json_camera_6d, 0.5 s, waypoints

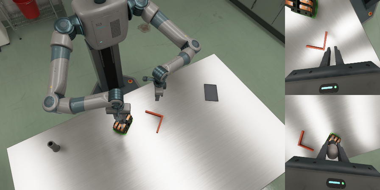R -129 147 1191, -1 52 85, -100 -2 1, 34. L 96 18 1327, 0 52 85, -1 -85 52, 17. Base. Camera 1293, 0 -52 -85
{"right": {"position": [-0.129, 0.147, 1.191], "rotation": [-0.019, 0.853, -0.522, -1.000, -0.019, 0.005], "gripper": 0.034}, "left": {"position": [0.096, 0.018, 1.327], "rotation": [-1.000, 0.002, -0.007, -0.005, -0.851, 0.525], "gripper": 0.017}, "base": [0.000, 0.000, 0.000]}

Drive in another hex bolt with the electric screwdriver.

{"right": {"position": [-0.129, 0.149, 1.195], "rotation": [-0.019, 0.852, -0.522, -1.000, -0.019, 0.007], "gripper": 0.024}, "left": {"position": [0.096, 0.018, 1.327], "rotation": [-1.000, 0.002, -0.006, -0.005, -0.852, 0.524], "gripper": 0.017}, "base": [0.000, 0.000, 0.000]}
